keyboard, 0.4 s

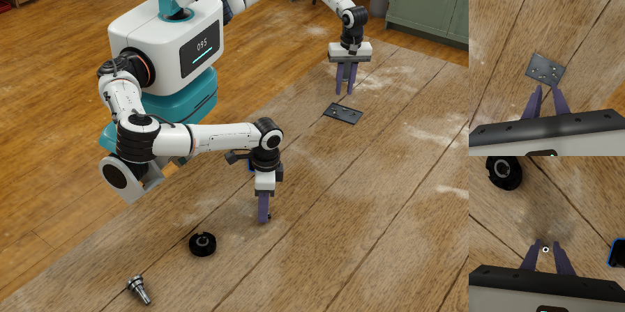R 70 963 921, 0 100 0, 5 0 100, 34. L 360 908 1426, 1 100 1, -100 1 -2, 26. Base. Camera 982, 0 64 77, 100 0 0

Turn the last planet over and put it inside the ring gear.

R> f1 x5
